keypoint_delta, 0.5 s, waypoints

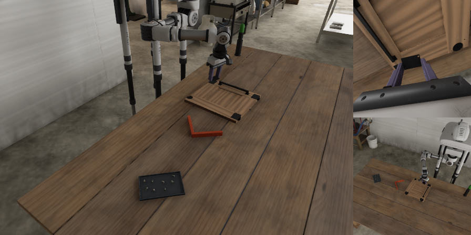R 199 583 1136, -8 99 11, -76 1 -65, 45. Base. Camera 672, 0 60 80, 100 0 0

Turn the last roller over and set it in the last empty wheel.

R347490436508502479533502471 B500500500
